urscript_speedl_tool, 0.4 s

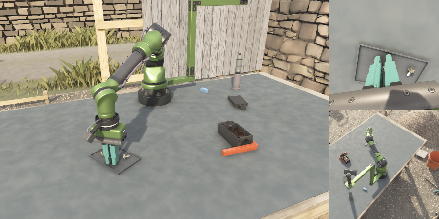R -171 474 641, 0 100 0, -97 0 23, 10. Camera 493, 0 43 90, 100 1 0

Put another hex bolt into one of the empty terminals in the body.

speedl(in_tool([-0.013, -0.021, -0.075, 0.06, -0.03, -0.12]), a=5)
rq_move(254)
